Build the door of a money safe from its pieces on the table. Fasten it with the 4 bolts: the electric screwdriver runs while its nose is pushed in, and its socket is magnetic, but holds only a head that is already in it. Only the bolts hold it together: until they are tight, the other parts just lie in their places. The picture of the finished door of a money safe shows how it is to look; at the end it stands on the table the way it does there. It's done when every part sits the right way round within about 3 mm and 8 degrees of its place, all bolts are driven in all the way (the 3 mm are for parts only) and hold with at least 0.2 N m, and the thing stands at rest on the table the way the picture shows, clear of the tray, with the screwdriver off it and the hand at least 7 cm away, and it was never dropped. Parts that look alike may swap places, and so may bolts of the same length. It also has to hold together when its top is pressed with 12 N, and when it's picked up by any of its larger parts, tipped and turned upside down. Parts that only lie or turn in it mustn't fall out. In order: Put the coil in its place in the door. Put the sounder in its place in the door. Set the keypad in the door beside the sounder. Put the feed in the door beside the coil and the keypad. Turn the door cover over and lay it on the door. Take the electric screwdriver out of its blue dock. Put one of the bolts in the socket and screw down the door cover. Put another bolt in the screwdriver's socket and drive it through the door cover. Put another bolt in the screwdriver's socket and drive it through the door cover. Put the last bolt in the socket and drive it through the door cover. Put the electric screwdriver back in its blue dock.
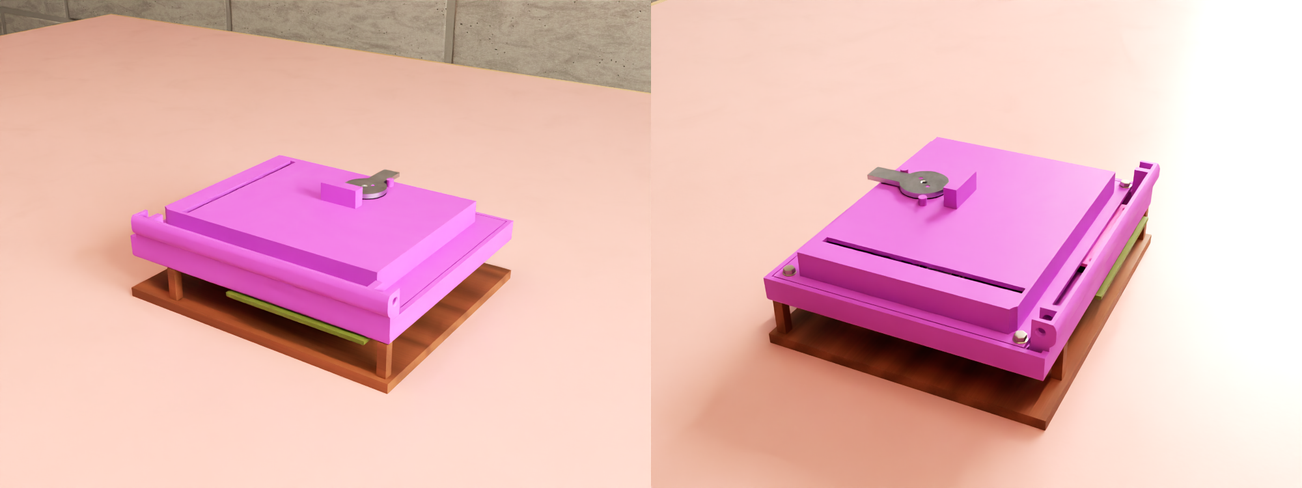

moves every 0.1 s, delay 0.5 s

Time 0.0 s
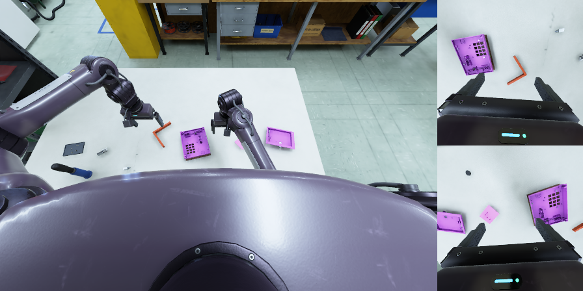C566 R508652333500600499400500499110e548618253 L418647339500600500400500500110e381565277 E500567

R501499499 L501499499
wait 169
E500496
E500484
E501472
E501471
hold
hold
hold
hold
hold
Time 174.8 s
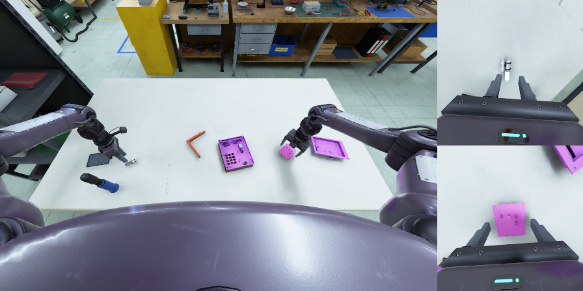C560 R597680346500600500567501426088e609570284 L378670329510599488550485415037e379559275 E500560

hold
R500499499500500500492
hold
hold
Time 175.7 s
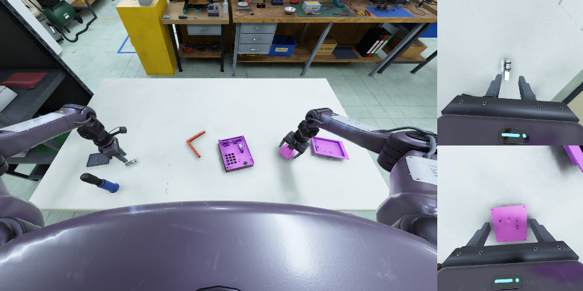C560 R597683346500600501567501426080e608571285 L378670329510599488550485415037e379559276 E500560

hold
hold
R500499499500500500492
hold
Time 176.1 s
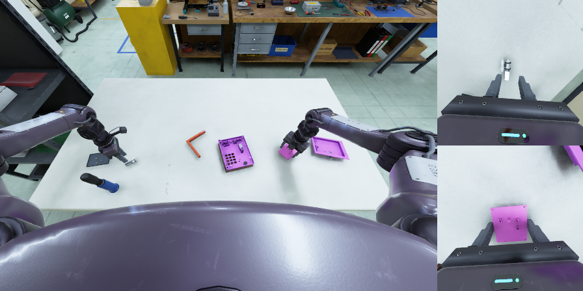C560 R597684346500600500567500426071e607572285 L378670329510599488550485415037e379559276 E500560

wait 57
R501498499
R501497499
R500492499
R500486499
R499480498500499500500
R497475498500496500500
R489476497500489500500
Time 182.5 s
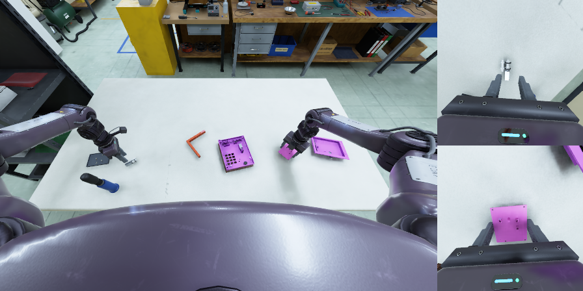C560 R597683346500600500567500426070e608571285 L378670329510599488550485415037e379559276 E500560

R479480496500480500500
R467486494500470500500
R459491494500461500500
R454495492500456500500e488495516
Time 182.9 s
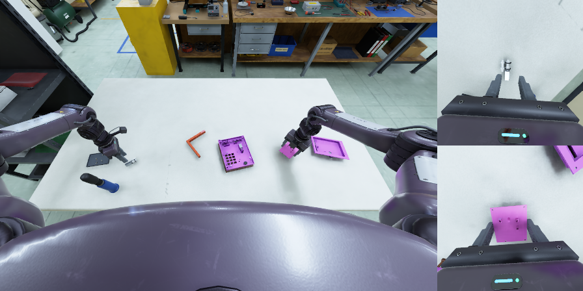C560 R597676346500600501568500427070e611567283 L378670329510599488550485415037e379559276 E500560

R452496491500455500500
R454496491500457500500
R457497492500459500500
R457498492500458501500
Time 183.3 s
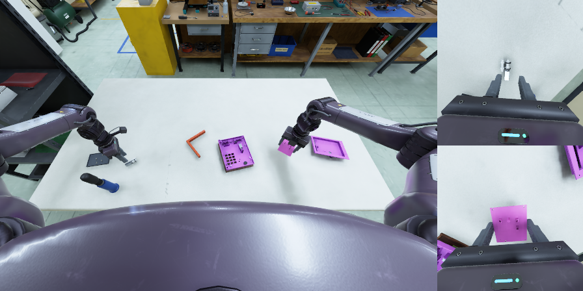C560 R586669344500600501590500456070e611564284 L378670329510599488550485415037e379559276 E500560

R454498492500456501500
R453499491500455500500
R453498490500455500500
R453498490500455500500e467495522
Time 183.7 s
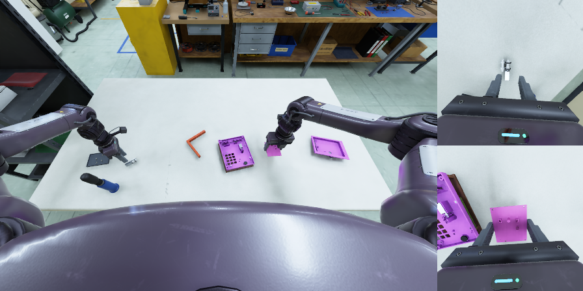C560 R565667341500600500598500521070e605562291 L378670329510599488550485415037e379559276 E500560

R453499491500455500500
R456499492500458500500
R461499493500463501500
R471500494500472501500
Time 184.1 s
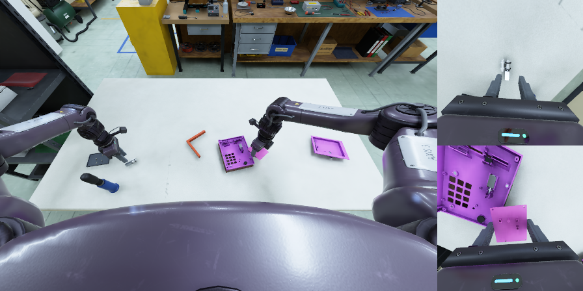C560 R545667338500600500562500578070e595562299 L378670329510599488550485415037e379559276 E500560

R482500496500482500500
R491499497500490500500
hold
hold
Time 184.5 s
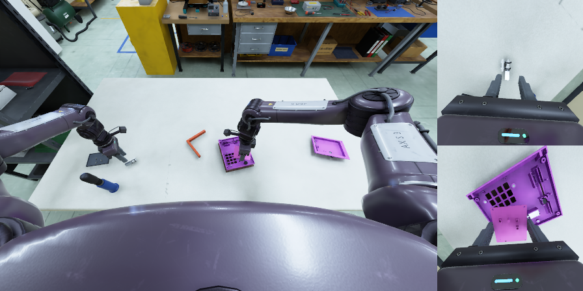C560 R527666335500600500508500600070e584559305 L378669329510599488550485415037e379559275 E500560

hold
hold
hold
hold
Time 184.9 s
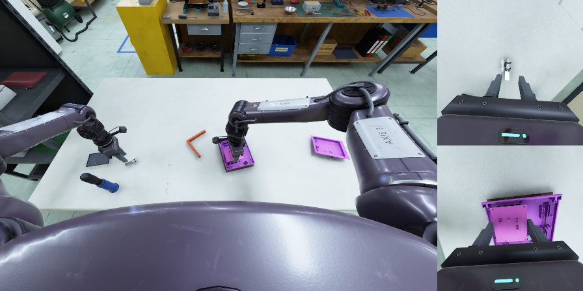C560 R517666333500600499477501597070e576559308 L379669329510599488550485415037e380559275 E500560

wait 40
R501501499
R501503500501499501500
R501506500
R501508499
R501509498
